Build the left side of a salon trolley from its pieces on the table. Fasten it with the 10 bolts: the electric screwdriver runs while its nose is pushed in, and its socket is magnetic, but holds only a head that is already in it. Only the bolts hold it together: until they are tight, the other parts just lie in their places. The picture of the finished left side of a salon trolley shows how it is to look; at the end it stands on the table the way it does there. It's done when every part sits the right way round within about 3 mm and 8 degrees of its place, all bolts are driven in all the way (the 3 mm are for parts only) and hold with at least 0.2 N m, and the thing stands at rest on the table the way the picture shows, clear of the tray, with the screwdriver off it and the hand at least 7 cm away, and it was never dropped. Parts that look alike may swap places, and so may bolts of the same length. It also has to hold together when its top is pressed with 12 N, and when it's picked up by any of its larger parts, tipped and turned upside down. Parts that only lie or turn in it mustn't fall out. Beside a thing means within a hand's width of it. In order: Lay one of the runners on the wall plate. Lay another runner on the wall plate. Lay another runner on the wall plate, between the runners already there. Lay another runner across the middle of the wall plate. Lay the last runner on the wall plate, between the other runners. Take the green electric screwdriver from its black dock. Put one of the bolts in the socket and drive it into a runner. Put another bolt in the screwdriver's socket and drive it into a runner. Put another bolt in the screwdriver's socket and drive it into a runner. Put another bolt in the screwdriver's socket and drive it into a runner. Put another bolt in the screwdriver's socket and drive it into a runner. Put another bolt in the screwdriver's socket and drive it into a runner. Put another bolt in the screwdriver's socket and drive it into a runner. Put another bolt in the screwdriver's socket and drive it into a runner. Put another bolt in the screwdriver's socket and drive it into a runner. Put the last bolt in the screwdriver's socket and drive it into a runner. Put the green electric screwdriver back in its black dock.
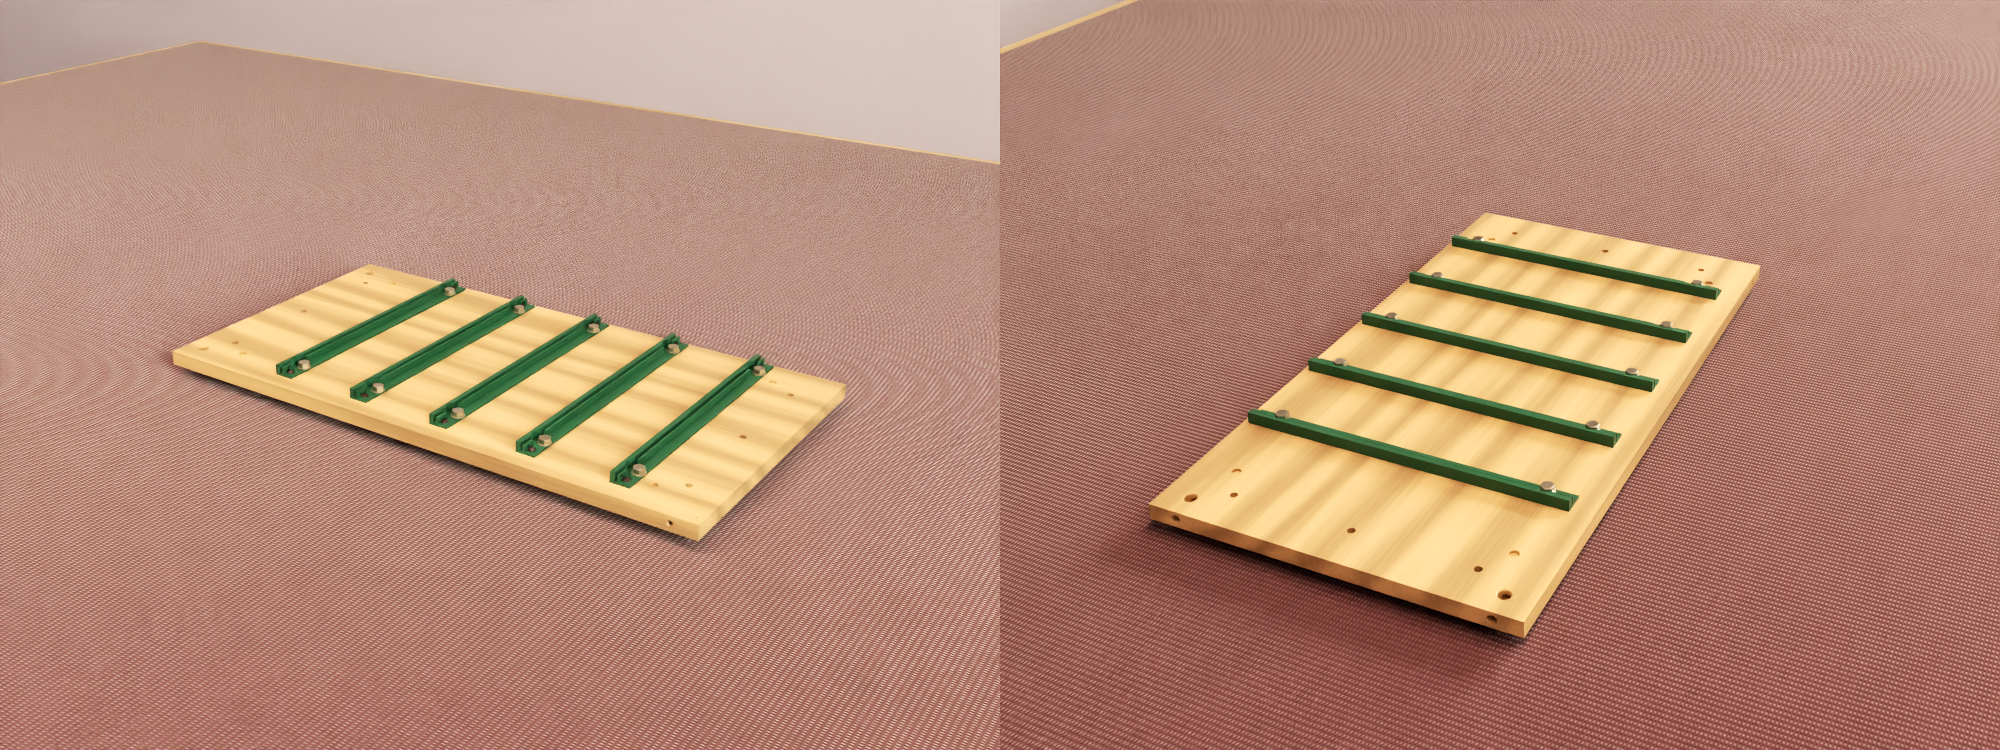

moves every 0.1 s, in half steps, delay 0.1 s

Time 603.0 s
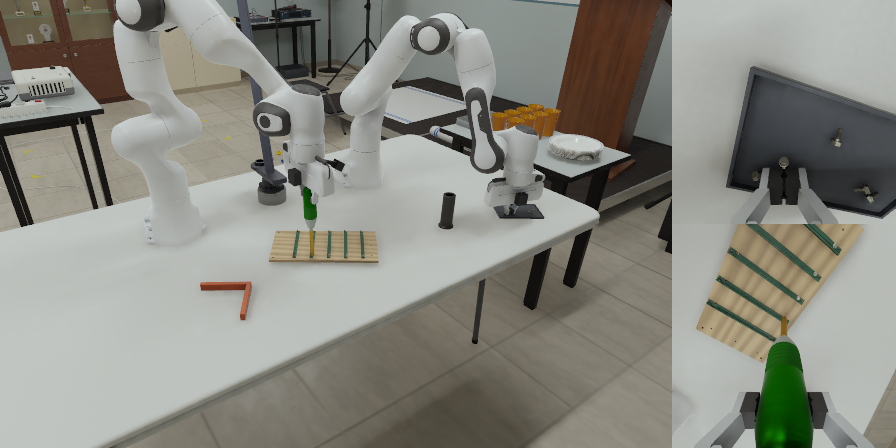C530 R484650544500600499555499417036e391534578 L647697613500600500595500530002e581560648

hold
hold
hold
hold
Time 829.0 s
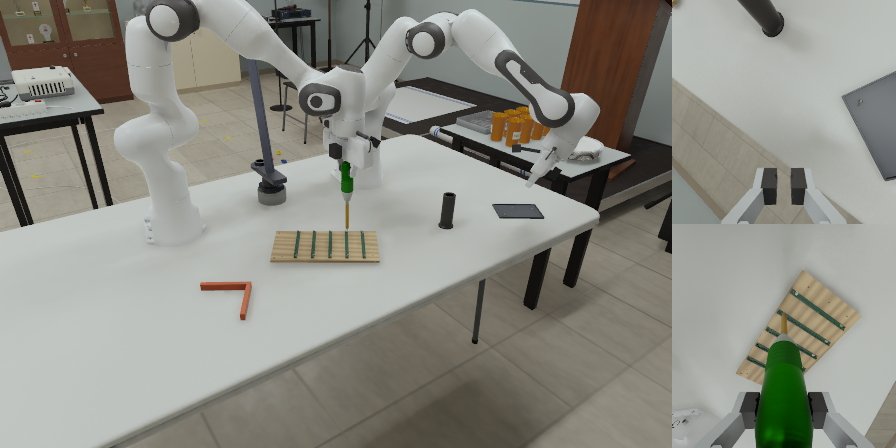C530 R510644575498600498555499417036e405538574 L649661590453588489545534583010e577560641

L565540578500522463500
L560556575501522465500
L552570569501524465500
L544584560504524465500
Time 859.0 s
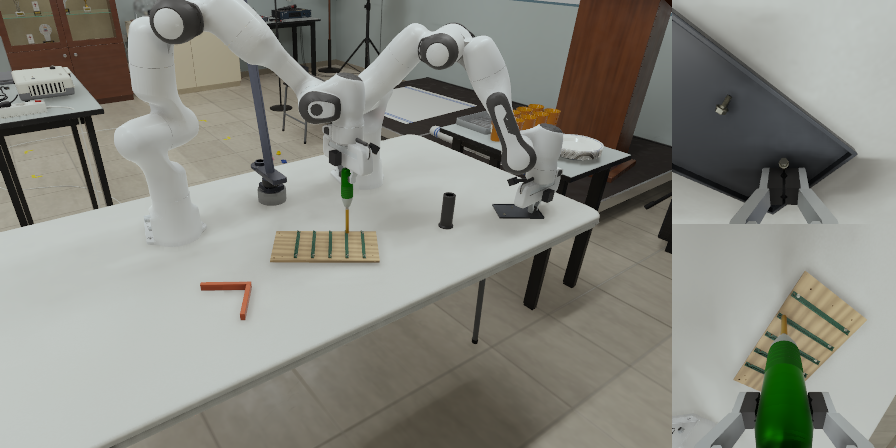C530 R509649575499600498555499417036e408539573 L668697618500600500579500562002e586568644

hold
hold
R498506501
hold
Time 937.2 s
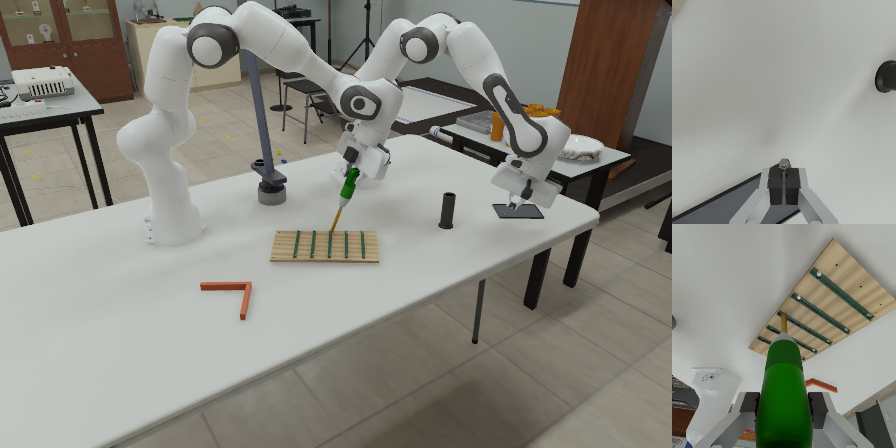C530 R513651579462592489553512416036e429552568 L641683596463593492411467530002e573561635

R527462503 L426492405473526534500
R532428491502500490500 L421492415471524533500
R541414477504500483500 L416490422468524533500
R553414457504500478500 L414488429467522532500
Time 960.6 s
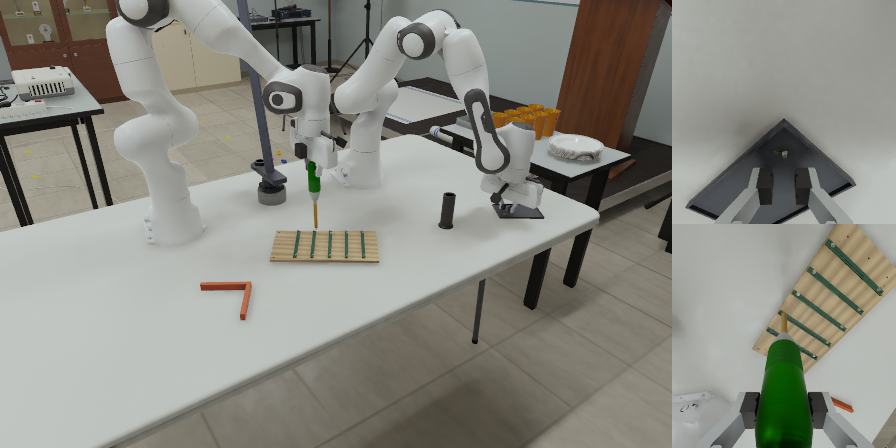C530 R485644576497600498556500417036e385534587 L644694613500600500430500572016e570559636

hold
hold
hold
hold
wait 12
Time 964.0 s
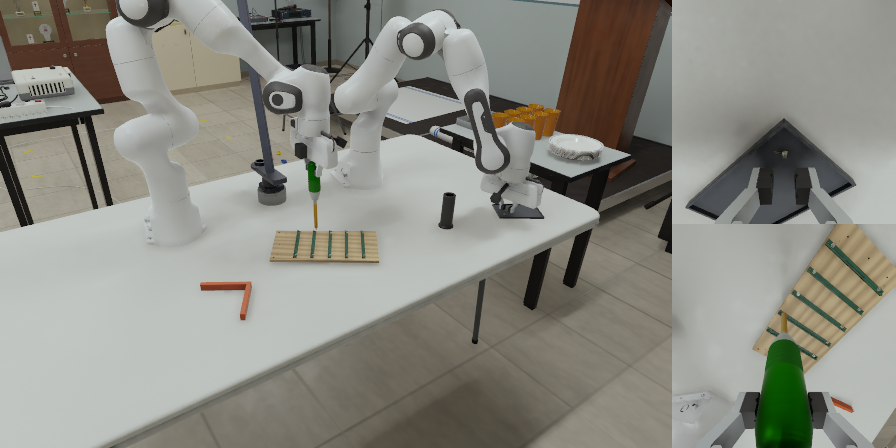C530 R485644576497600498556500417036e385534587 L644694613500600500430500572016e570559636

hold
hold
hold
hold
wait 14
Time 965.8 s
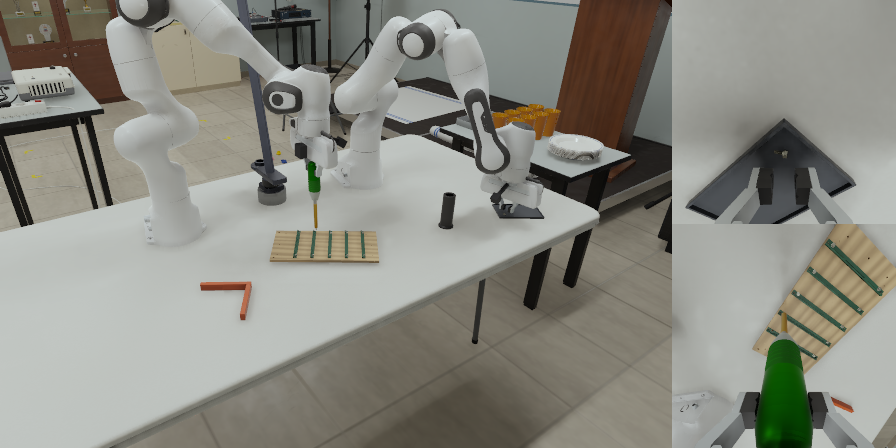C530 R485644576497600498556500417036e385534587 L644694613500600500430500572016e570559636

hold
hold
hold
hold
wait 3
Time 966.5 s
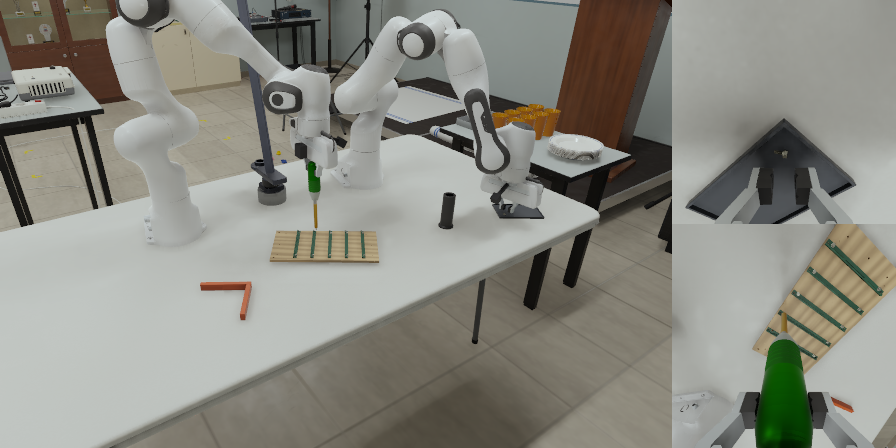C530 R485644576497600498556500417036e385534587 L644694613500600500430500572016e570559636

hold
hold
hold
hold
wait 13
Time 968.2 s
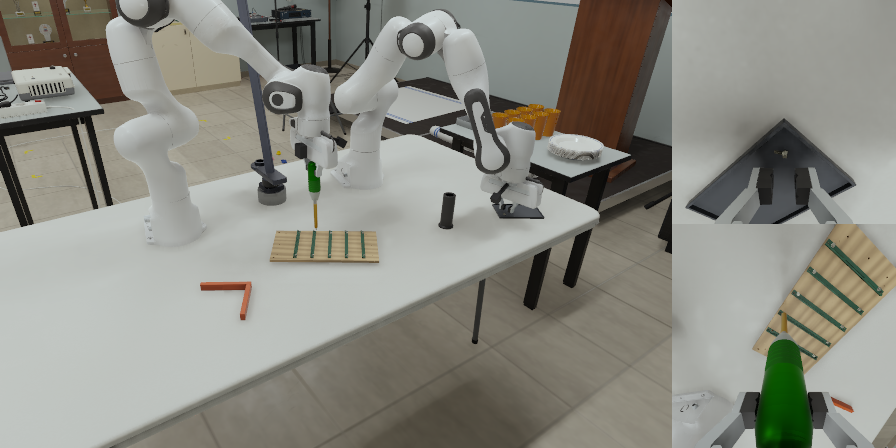C530 R485644576497600498556500417036e385534587 L644694613500600500430500572016e570559636

hold
hold
hold
hold
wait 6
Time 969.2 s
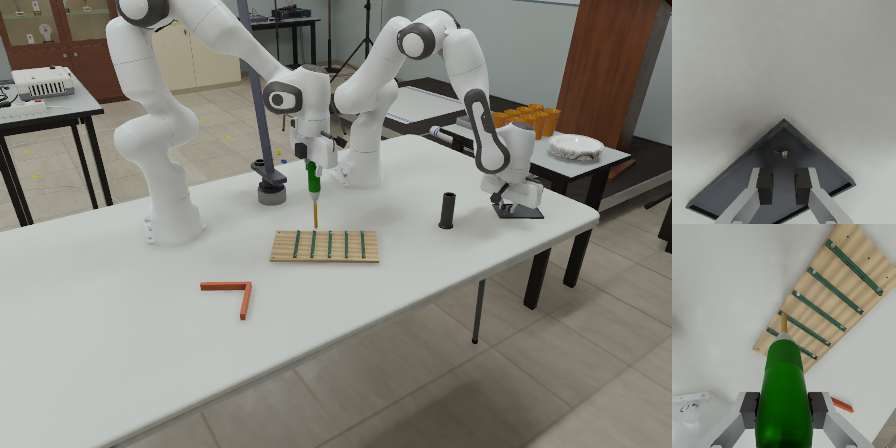C530 R485644576497600498556500417036e385534587 L644694613500600500430500572016e570559636

hold
hold
hold
hold
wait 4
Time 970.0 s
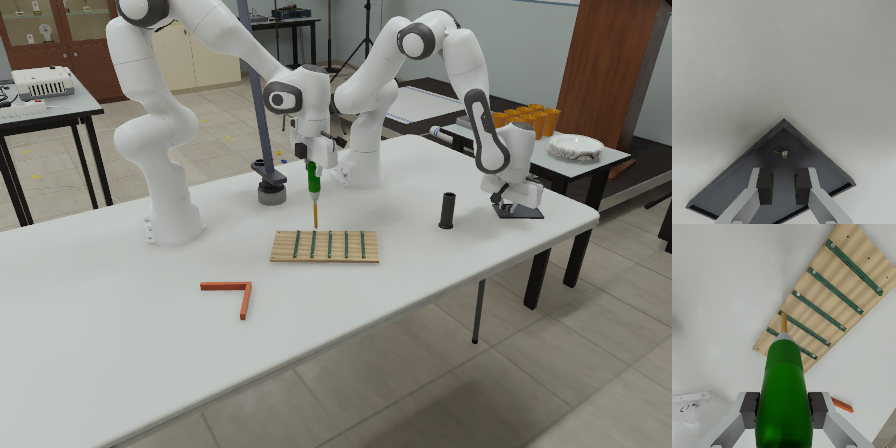C530 R485644576497600498556500417036e385534587 L644694613500600500430500572016e570559636

hold
hold
hold
hold
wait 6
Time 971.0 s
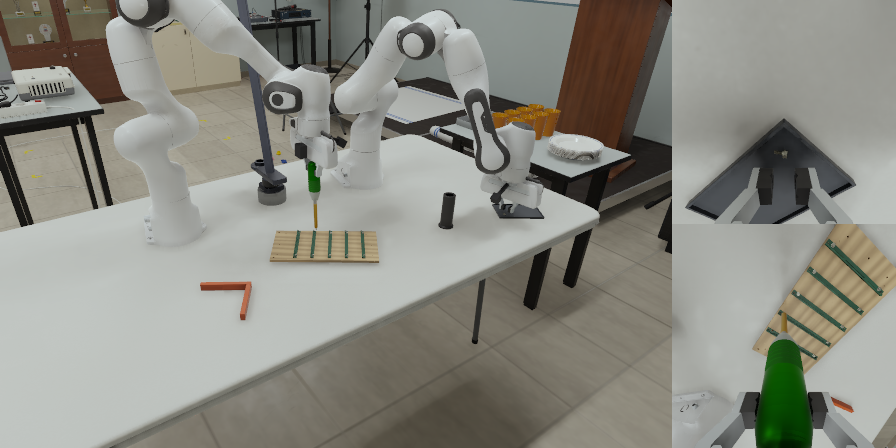C530 R485644576497600498556500417036e385534587 L644694613500600500430500572016e570559636

hold
hold
hold
hold
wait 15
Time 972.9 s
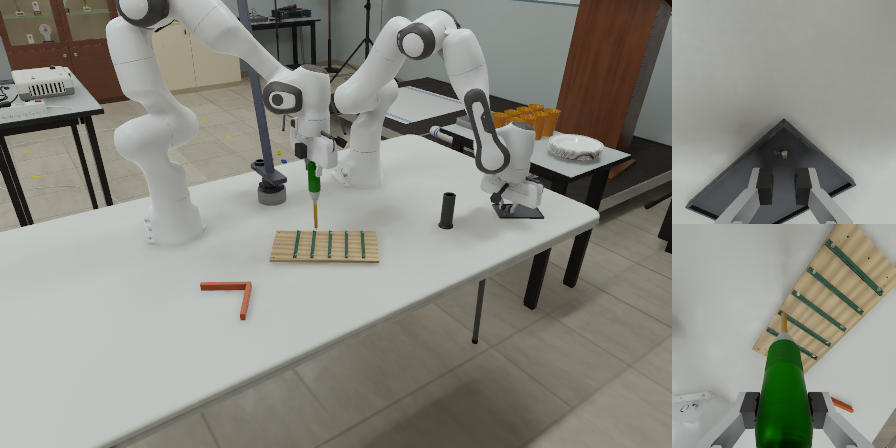C530 R485644576497600498556500417036e385534587 L644694613500600500430500572016e570559636

hold
R499502498 L500504497
R497506497 L500508494500502500500
R496508495 L500508494
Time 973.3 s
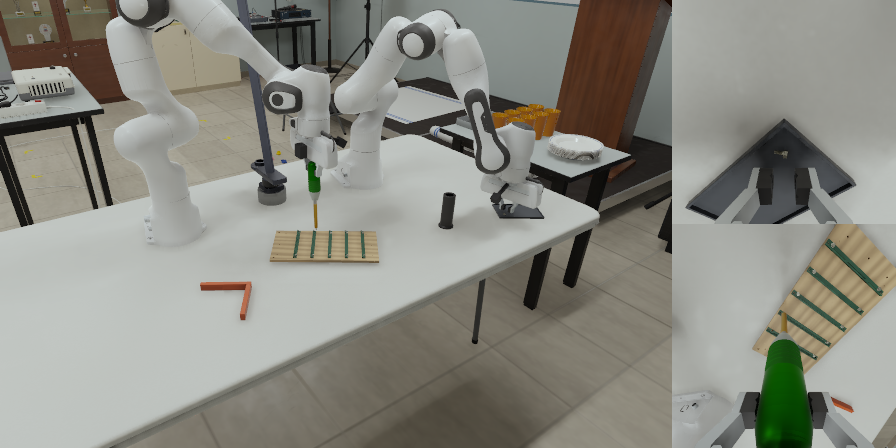C530 R485645576497600498556499417036e385534587 L644695613500600500430500572016e570559636

R497506497
R499504498
R499504498
R500506500 L500504500
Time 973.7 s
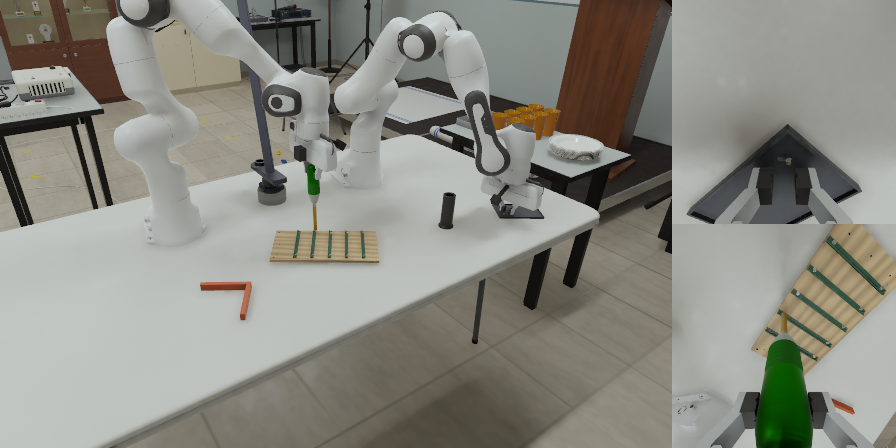C530 R485646575497600498555500417036e385534586 L645696612500600500431500572016e571560635

R500506500 L500508500
R500506500 L498510501
R500504500 L500506500500500500497
L501504502500500500496
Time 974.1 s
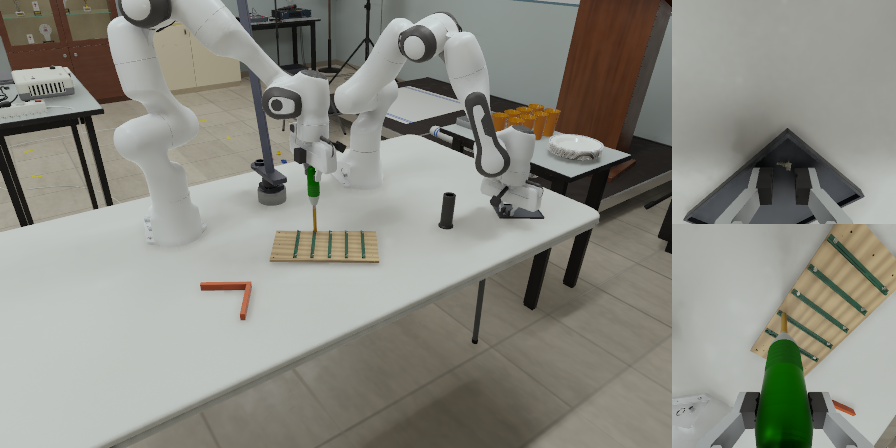C530 R485648575497600498555500417036e386534586 L644697612500600500431500572016e572560635

L501500502500500500508
L500500500500500500497
hold
hold
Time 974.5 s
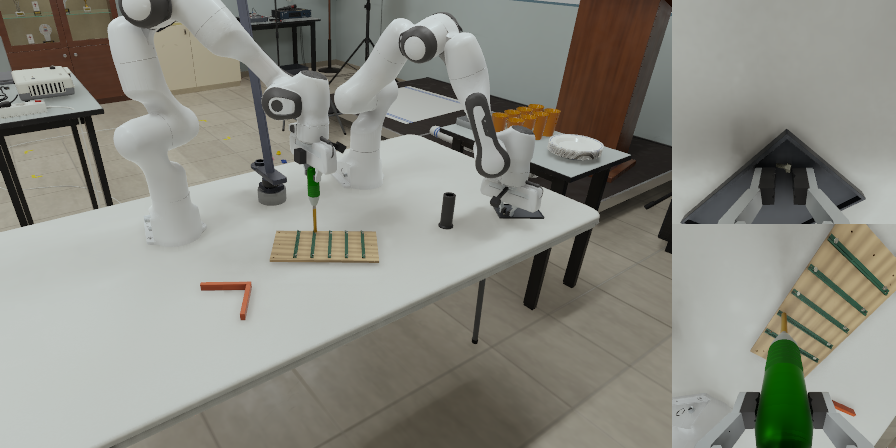C530 R485648575497600498556500417036e387534585 L645697612500600500431500572014e572561635

hold
hold
L500500500500500500497
hold
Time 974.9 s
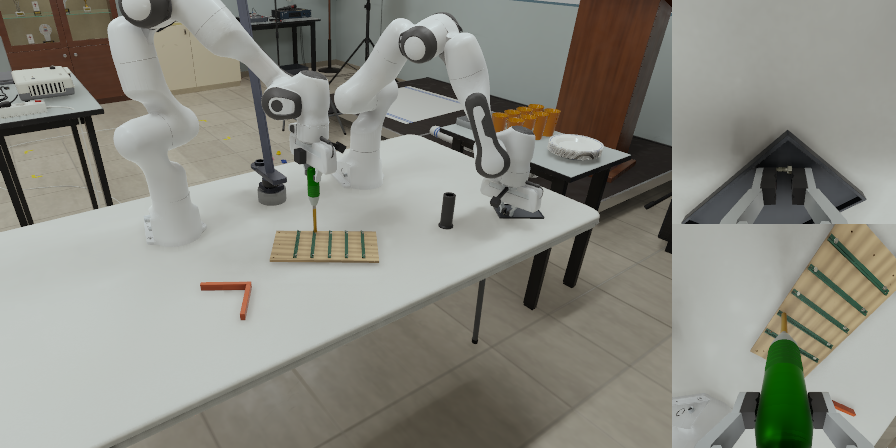C530 R485648575497600498556500417036e387534586 L644697612500600500431500572011e572561635

hold
L500494503
L501486507
L502486514
L503494521
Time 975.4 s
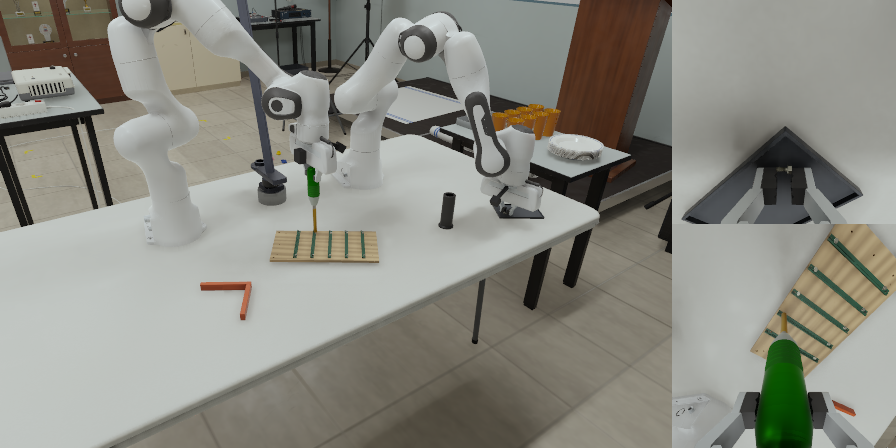C530 R485648575497600498556500417036e386534586 L645696613500600500431500572010e571560635

L503506521
L503510513
L500512506
L500508503
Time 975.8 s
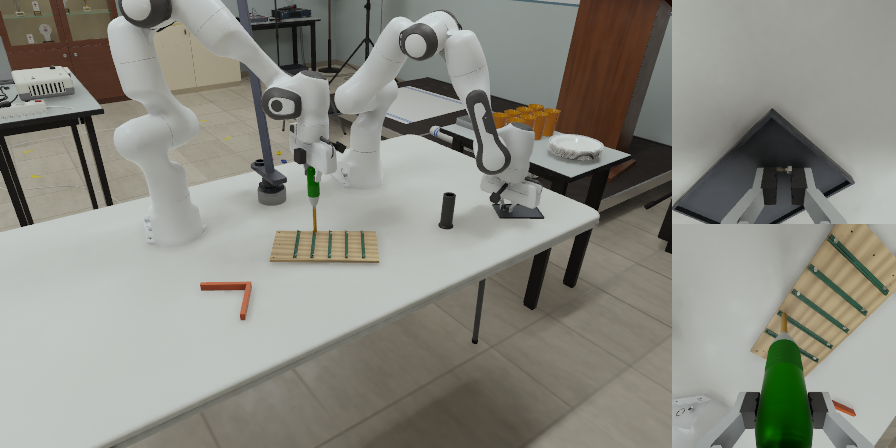C530 R485648575497600498555500417036e386534586 L645696616500600500431500572010e572559637

hold
L500500500500500500505
hold
L500500500
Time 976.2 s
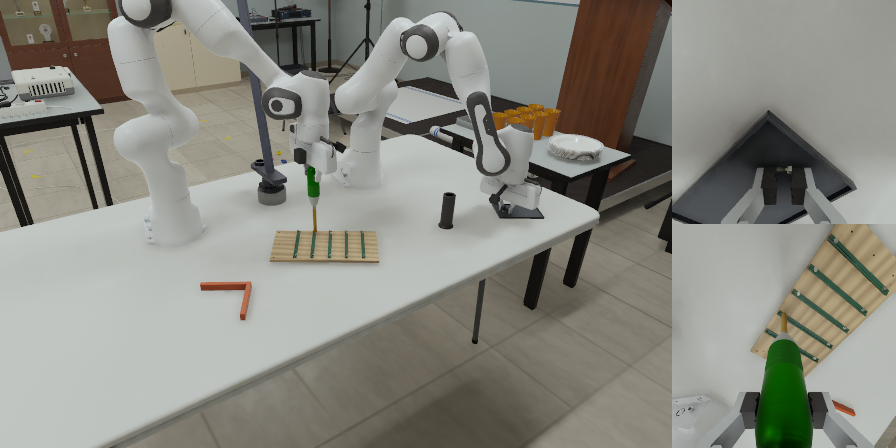C530 R485648575497600498556500417036e386534586 L645697617500600500431500572010e573560636

hold
hold
hold
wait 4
Re501500486 Le496502493
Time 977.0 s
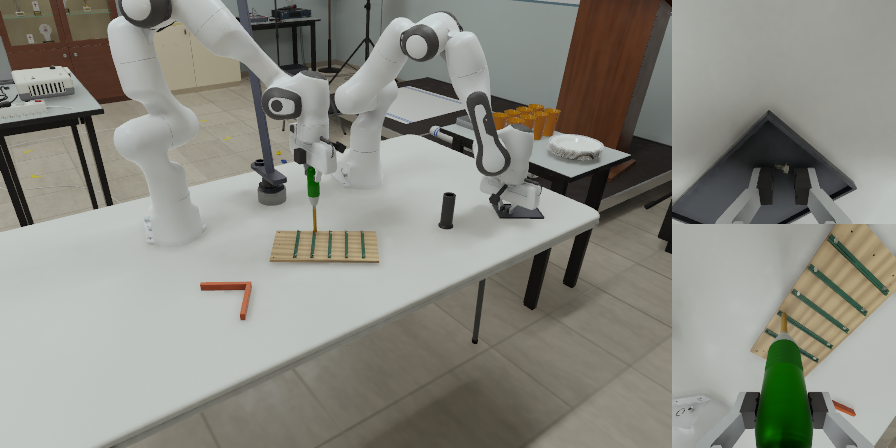C530 R485648575497600498556500417036e386534586 L645697617500600500431500572015e573560636

hold
hold
hold
hold
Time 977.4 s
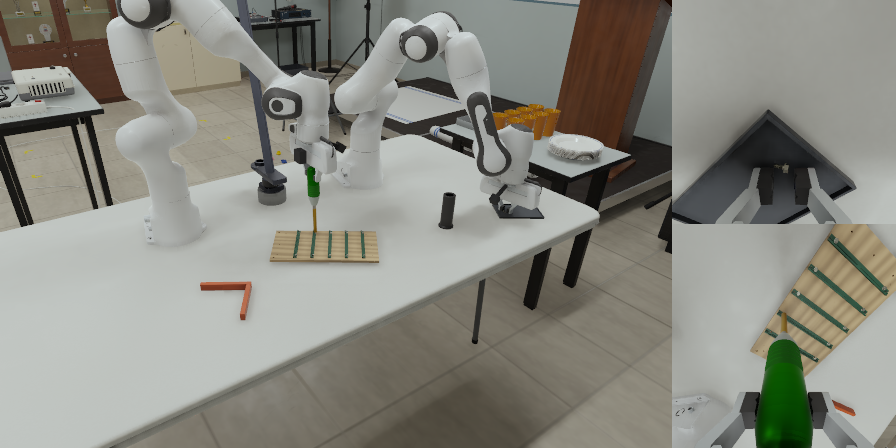C530 R485648575497600497556499417036e386534584 L645697617500600500431500572015e572560636

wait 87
R500502500
R498506501
R498508501
R497508500
hold
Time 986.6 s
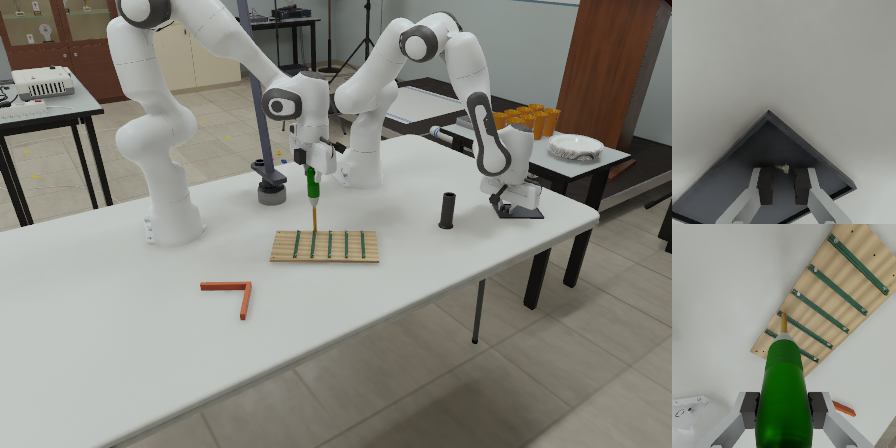C530 R485648575497600497555499417036e387534584 L645697617500600500431500572015e572560636

hold
R498506501
hold
hold
